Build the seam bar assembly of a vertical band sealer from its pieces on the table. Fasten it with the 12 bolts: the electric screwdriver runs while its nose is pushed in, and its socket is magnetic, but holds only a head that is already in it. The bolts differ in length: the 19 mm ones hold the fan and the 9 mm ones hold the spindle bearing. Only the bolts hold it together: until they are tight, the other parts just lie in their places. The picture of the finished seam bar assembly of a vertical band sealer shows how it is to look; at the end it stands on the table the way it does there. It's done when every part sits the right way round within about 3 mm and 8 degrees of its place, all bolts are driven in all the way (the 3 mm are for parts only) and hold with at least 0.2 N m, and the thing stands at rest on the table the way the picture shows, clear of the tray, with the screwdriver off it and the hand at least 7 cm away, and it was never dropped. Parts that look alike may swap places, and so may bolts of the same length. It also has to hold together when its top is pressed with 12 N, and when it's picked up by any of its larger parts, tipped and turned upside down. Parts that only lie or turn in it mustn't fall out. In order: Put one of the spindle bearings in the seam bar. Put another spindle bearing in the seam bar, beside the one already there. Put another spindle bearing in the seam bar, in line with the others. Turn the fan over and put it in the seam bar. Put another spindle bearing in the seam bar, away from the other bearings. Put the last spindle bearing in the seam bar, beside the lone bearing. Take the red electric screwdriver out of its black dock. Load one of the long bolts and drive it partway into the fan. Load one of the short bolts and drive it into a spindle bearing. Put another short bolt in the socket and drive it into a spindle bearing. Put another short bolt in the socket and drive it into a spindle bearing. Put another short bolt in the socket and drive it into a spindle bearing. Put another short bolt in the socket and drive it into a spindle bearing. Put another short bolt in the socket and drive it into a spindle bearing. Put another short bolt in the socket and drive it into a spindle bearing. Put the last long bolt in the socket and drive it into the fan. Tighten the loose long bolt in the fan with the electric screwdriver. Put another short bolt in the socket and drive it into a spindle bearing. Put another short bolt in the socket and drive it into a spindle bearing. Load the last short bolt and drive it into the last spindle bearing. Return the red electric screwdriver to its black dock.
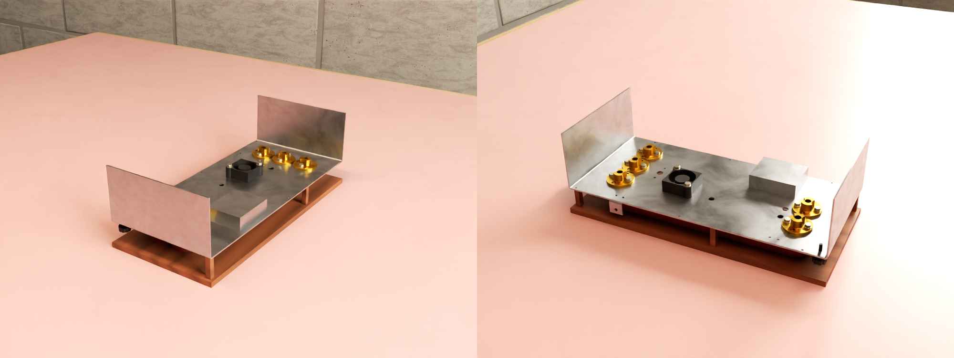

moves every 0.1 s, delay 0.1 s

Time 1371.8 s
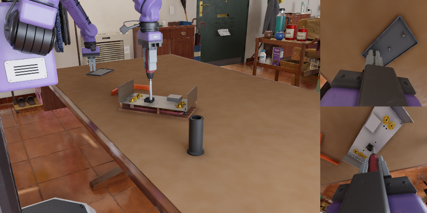C521 R491562501499600500545500411028e443456455 L402597650500600503598499520007e376479600

hold
hold
hold
hold
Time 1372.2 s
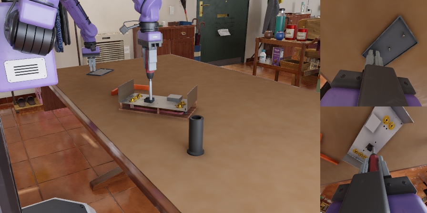C521 R490562501500600500545500411028e442456455 L402597650500600503598499520007e376479600

R500506500
hold
hold
R501505500
hold
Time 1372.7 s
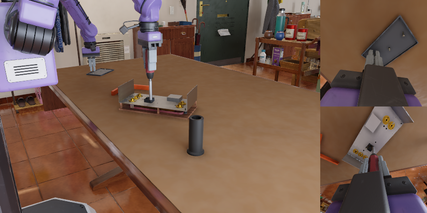C521 R490562501500600500545500411028e442456455 L401597650500600503598499520007e376479600

hold
R500506500
hold
R500505500
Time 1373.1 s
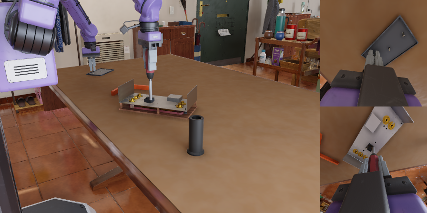C521 R491562501500600500545500411028e442456455 L401597650500600503598499520007e376479600

hold
hold
R501506500
hold
